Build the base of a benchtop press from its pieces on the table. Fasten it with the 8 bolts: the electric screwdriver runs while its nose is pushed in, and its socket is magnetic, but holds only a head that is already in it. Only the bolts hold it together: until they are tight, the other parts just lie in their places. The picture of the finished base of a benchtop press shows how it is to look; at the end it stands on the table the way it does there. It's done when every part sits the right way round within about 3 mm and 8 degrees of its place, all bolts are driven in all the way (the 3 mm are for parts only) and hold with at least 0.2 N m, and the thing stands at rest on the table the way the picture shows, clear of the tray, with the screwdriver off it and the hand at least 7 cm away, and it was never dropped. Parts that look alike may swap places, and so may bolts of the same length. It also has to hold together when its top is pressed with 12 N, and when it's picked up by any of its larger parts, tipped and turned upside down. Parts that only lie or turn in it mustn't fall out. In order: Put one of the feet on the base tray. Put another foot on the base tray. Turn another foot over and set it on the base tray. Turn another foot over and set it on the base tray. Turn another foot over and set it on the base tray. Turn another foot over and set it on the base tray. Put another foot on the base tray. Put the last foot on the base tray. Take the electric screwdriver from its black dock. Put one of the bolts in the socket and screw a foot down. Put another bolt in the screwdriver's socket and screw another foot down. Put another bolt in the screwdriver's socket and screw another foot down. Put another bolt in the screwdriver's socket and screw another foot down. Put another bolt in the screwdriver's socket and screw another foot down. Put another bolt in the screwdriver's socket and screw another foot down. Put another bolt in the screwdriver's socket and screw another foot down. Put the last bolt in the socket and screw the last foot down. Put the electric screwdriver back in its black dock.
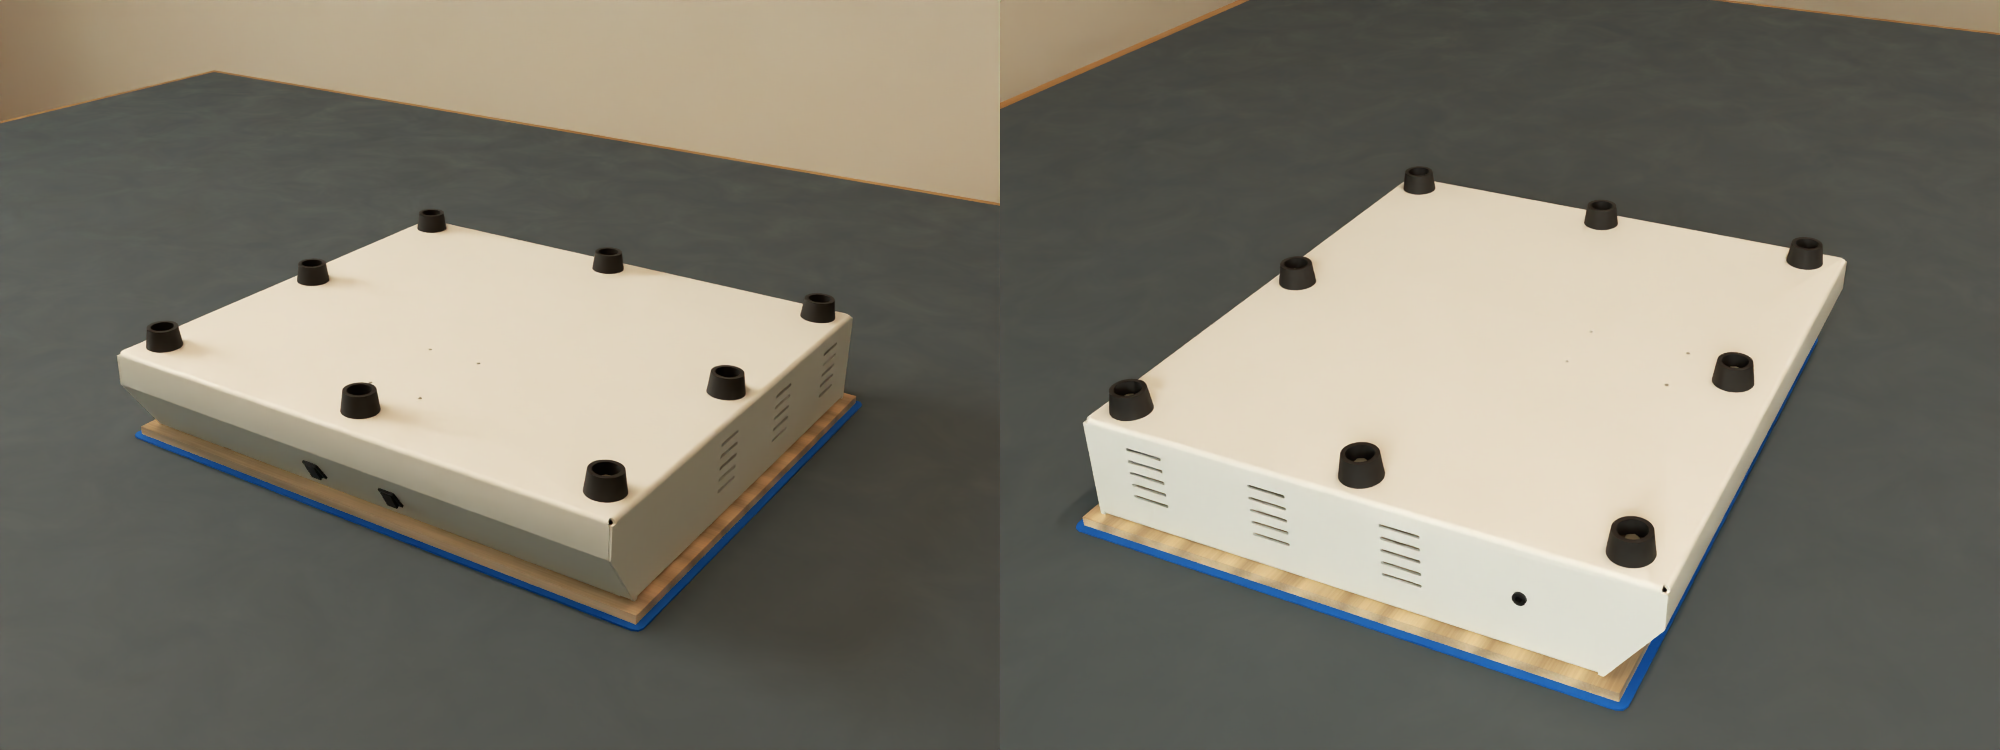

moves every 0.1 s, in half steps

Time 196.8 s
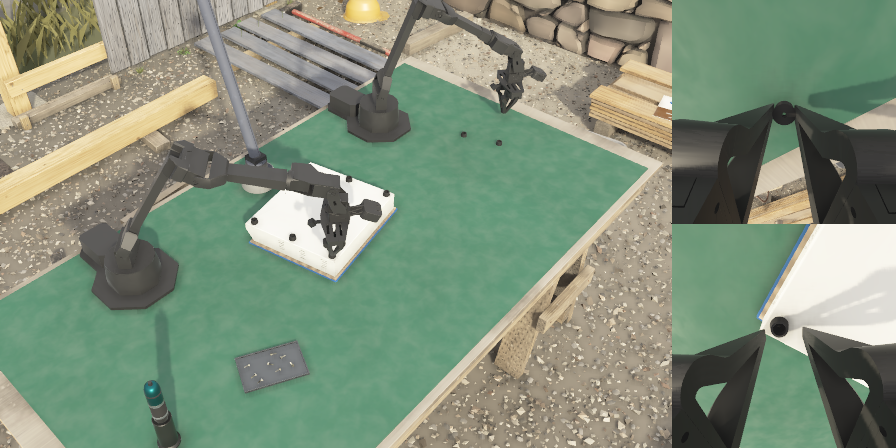C542 R498798554504599511497489599033 L638812725502600494485506599018

R503408516555486481500 L436428420468492496500
R501410526568482474500 L423432403464492498500
R498410536574484466500 L414438393460492498500
R495412546579488458500 L408444391460490500500
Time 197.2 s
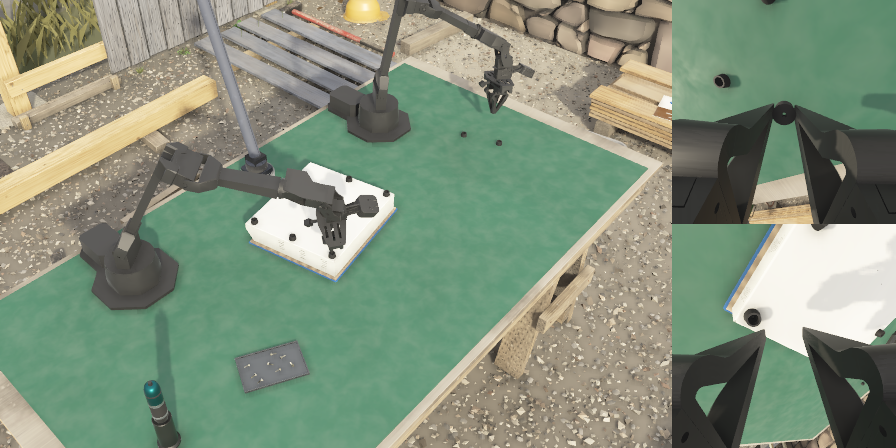C542 R497789558510589545484456589033 L625805711501597475479524595018

R499412554579496450500 L406448390458490500500
R503410560577504444500 L406450390458492500500
R502408568574512440500 L406452390458494500500
R504408574572520438500 L406454392460494500500
